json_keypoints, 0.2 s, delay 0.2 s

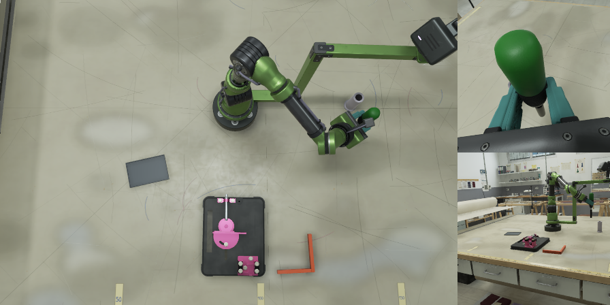R 119 388 279, -45 70 -56, 84 54 0, 36. Camera 417 -34 1364, -18 1 -98, 0 100 1
{"arm": {"points": [172.0, 304.6, 346.5, 95.1, 373.3, 279.1, 141.9, 403.4, 279.3]}}

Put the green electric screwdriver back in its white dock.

{"arm": {"points": [92.1, 351.6, 329.5, 11.9, 414.0, 262.6, 42.4, 440.3, 262.7]}}
